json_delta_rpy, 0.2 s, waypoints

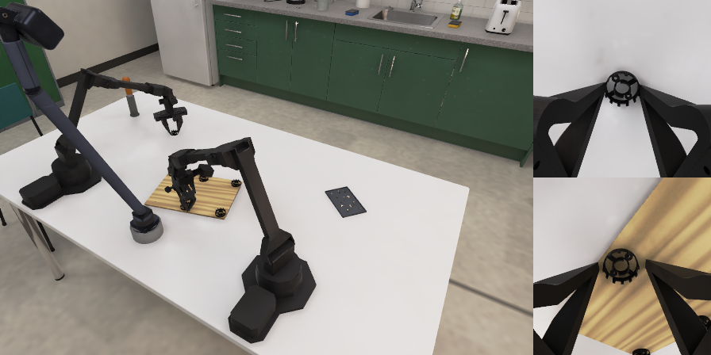R 161 -29 781, 1 1 -100, 49 87 1, 54. L 533 378 773, -1 0 -100, -87 50 0, 37. Camera -491 -757 1633, 68 40 -62, 52 -86 0

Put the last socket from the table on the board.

{"right": {"position": {"x": -1.2, "y": -2.1, "z": 6.8}, "rotation": {"roll": -0.5, "pitch": 0.3, "yaw": -0.1}}, "left": {"position": {"x": 0.5, "y": -0.2, "z": 4.6}, "rotation": {"roll": 0.1, "pitch": 0.3, "yaw": 0.0}, "grip": 0.50}}
